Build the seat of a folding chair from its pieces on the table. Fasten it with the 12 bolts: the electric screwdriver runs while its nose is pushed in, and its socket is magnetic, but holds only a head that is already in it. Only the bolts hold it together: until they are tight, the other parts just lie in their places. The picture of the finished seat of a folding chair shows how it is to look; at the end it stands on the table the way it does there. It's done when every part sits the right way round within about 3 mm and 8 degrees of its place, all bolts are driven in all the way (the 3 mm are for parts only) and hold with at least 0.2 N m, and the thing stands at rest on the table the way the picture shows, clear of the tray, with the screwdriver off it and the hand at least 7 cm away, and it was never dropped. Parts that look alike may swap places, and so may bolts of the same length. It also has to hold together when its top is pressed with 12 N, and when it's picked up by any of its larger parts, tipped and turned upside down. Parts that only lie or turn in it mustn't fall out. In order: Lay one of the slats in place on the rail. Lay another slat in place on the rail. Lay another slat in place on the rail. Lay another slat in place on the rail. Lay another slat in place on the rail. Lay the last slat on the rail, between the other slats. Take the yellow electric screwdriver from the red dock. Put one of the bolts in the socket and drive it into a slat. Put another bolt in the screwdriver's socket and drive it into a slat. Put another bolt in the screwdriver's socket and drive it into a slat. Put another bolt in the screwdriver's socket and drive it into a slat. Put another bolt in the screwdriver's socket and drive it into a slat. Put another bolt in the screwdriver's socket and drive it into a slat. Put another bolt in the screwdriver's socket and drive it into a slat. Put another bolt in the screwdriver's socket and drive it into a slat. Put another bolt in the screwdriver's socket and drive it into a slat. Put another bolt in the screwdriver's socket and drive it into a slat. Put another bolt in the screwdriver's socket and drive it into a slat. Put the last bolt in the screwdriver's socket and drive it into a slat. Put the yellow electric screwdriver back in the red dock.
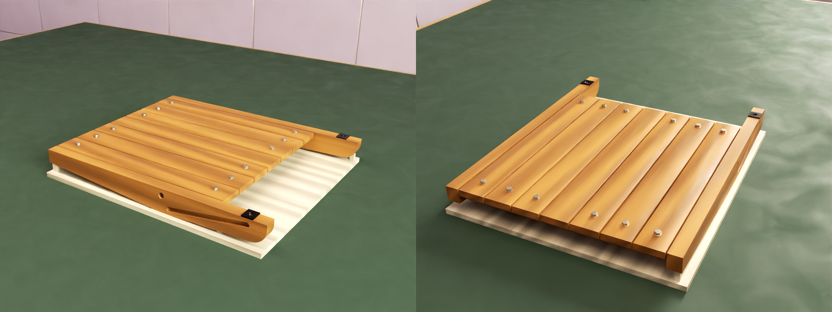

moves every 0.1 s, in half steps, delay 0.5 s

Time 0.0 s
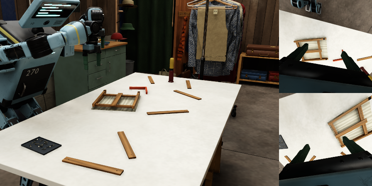C517 R438574622500600500542500591110e386539568 L432559707500600500542499591110e405514778

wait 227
L502500504
L504500508498500499500
L504500511497498498500e489506512
L506502515497498498500
L508502516498500496500e485508514
L510502517496500495500e482510517
L510502520494498495500e482514521
L510504523494498495500e482520524
L511506526494500495500e482524521
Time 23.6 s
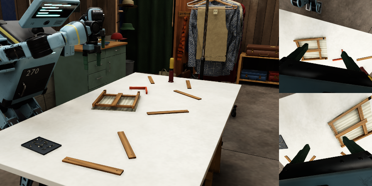C517 R438574622500600500542500591110e386539568 L433559709502600499541501591110e403516781

L512508524494502495500e483528522
L512508524494502495500e483528522
L512510521492502494500e483532522
L511514518492504494500e486536522
L512516517492506494500e490538520
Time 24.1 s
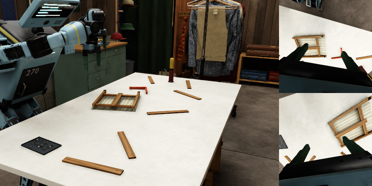C517 R438574622500600500542500591110e386539568 L436561715506600493541504591110e398521786

L513516512491508496500e494540518
L512516507490510493500e496542515
L512518501490510493500
L511518498492512494500e506542509
L512518494493514492500e511542506
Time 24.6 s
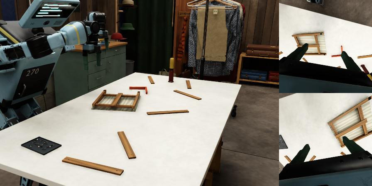C517 R438574622500600500542500591110e386539568 L439564721511598485545509589110e395531792

L513518490493516492500e513540502
L512518484494516491500e517538500
L513516480496516492500e521534496
L511512476497518490500e523528492
L509512474497520490500
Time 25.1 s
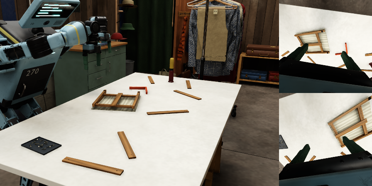C517 R438574622500600500542500591110e386539568 L443569721514596475555513583110e395542795

L512506471497520490500
L509510472499520492500
L509506472500518490500
L506502472501518488500e525510486
L506502472501518488500e521502488
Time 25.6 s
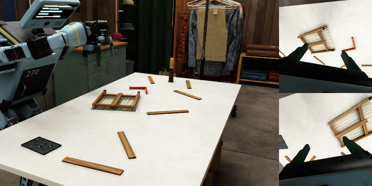C517 R438574622500600500542500591110e386539568 L446573715518593468570510570110e401551794

L506502475503516490500e520498487
Re500506500 L505502476503514492500e520500487
L504500478503514492500e518498489
L504500481503512492500e514498491
L504498485502510491500
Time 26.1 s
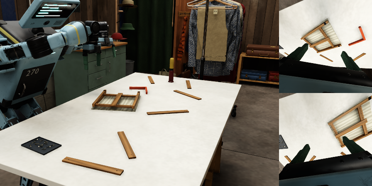C517 R438574622500600500542500591110e385538568 L448574707521591466582502557110e408555791

L502498487503508492500e510496493
Re502508501 L501500488504508495500
L502498491
L501500496501502498500
hold
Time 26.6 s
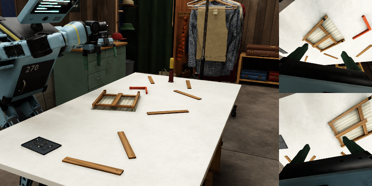C517 R438574622500600500542500591110e385538568 L449574702524591466588495548110e413554788

hold
hold
hold
hold
hold
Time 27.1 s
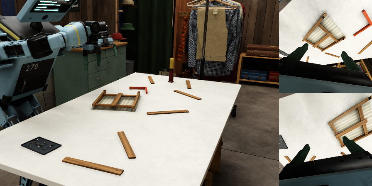C517 R438574622500600500542500591110e386539568 L450573700525591466589492544110e415555786

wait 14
B506499500
B517497500
B531495500
B543493499
B553491499
B559490499
B560489500
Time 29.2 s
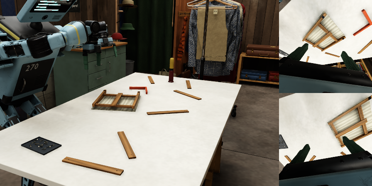C517 R439573620501600500542500591110e388539566 L451573699525591466589492544110e417555784

B558490500
B552491500
B543493499
B532495499
B519497500
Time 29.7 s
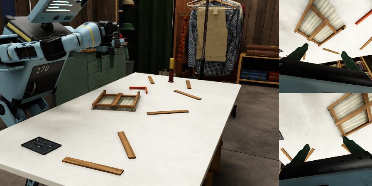C517 R464574603500600500542500591110e412539550 L476573682525591466589492544110e441555768

hold
hold
hold
hold
hold
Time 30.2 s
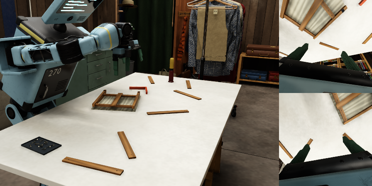C517 R482574590500600500543500590110e429539538 L495574669525591466589492544110e459555755

hold
hold
hold
hold
hold
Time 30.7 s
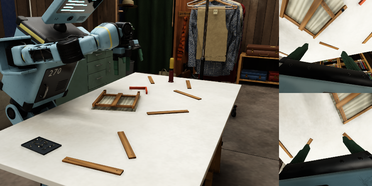C517 R481574591500600500543500591110e429539538 L494573670525591466589492544110e459555756

hold
hold
hold
hold
hold
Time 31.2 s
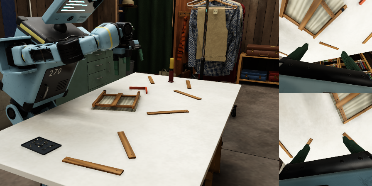C517 R481574591500600500543500590110e429539538 L494573670525591466589492544110e459555756

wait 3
R499502494500504500500
R497508478500516500500e487490480
R493518455500532500494e476486462 Le500500500
R489526432500550500500
R485534419500562500496
R487526418500564500500
R486530415500564500495
R487530410500566500500
R489528407500566500496
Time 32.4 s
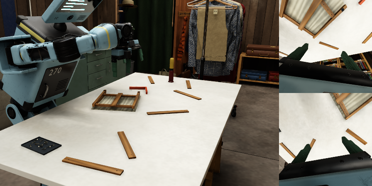C517 R480579580500600500567500574100e425538530 L494574670525591466589492544110e459555756

R491528408500564500500
R490528410500564500496
R486530412500564500500
R485532414500564500496
R485532416500564500500e460508470
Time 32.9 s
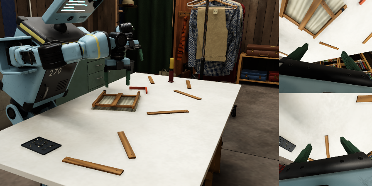C517 R477586558500600500596500527091e413543515 L494573670525591466589492544110e459555756

R485530416500564500496
R487530413500564500500
R487530410499566502495
R488532409499566502500
R490530410498564499496
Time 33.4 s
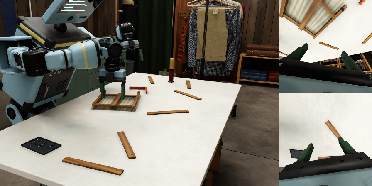C517 R473594534500600500594500467083e402547505 L494573670525591466589492544110e459555756

R490528413498564499500
R490528413500564500496
R490532410500564500500
R491534408500564500496
R490532410498564499500
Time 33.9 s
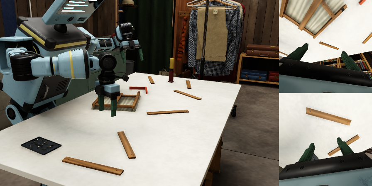C517 R470603510500600500558500418070e393551500 L494573670525591466589492544110e459555755

R491528416498562499497
R489524427498554499500
R492520444500542500500
R493514462499528502500
R497506478497516500500
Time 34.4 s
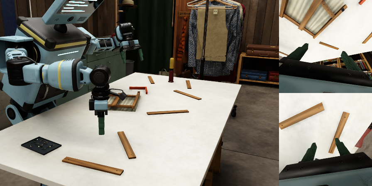C517 R467611485499600500500500400062e391555499 L494573670525591466589492544110e459555755

R499502492498506499500
R500500497500502500503
R500500500500500500500
R502500501500500500496
hold
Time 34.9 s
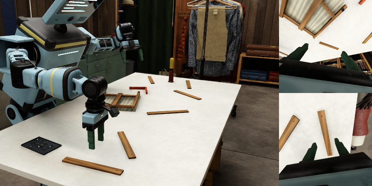C517 R464616471499600500465499406059e393557501 L494573670525591466589492544110e459555755

hold
hold
hold
hold
hold
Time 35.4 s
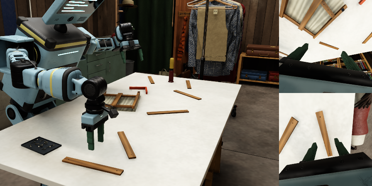C517 R465616471499600500464500407058e394557501 L494573670525591466589492544110e459555755

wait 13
R499508502500500500495
R498530503
R495556504500498500490e494518501
R492580504
R494584505
R496566505
R502540501498500499500
R503528500
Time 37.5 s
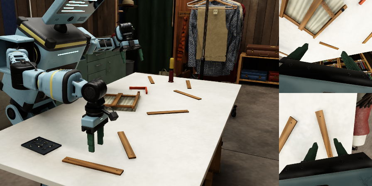C517 R464622472499600500465500406043e393559501 L494573670525591466589492544110e459555755

R500522500500500500503
R499516502
R499510502500500500497
R499504502
hold
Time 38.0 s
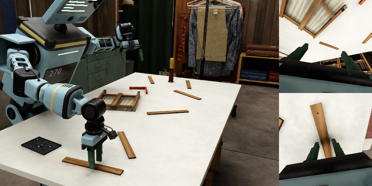C517 R463638472500600499465499406043e394566502 L494573670525591466589492544110e459555755

hold
hold
hold
hold
hold
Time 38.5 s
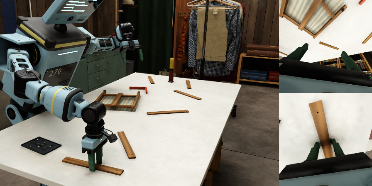C517 R463640473500600500465500406042e394567503 L494573670525591466589492544110e459555755

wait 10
R498500499
R500498500
hold
R500498500500500500493
hold
R500498500500500500493
hold
R500500500500500500493
hold
R500496500
R499478502
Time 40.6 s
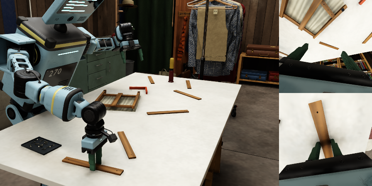C517 R463639473500600500465500406030e394567502 L494573670525591466589492544110e459555755

R501458506500500497500
R502446517499500484500
R506446529502500471500
R509450539503500460500
R511456548503500455500
